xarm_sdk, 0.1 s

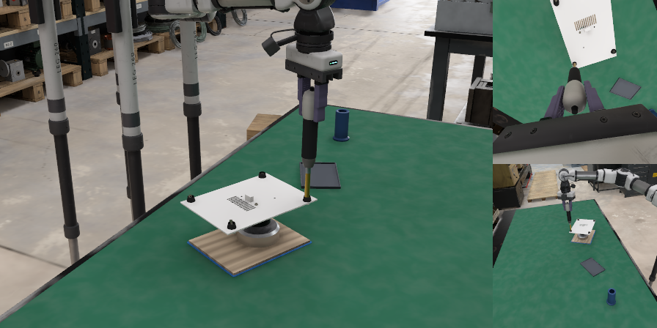R 738 -390 284, 0 0 -100, -87 49 0, 35. Base. Camera 1157 -1436 670, -43 81 -40, 88 47 -1
arm.set_servo_cartesian([738.2, -389.9, 284.0, 180.0, 0.3, -119.6])
arm.set_gripper_position(267)
base.move(0.0, 0.0, 0.0)

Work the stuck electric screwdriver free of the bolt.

arm.set_servo_cartesian([739.9, -388.4, 284.0, 180.5, 0.0, -120.1])
arm.set_gripper_position(190)
base.move(0.0, -0.1, 0.0)
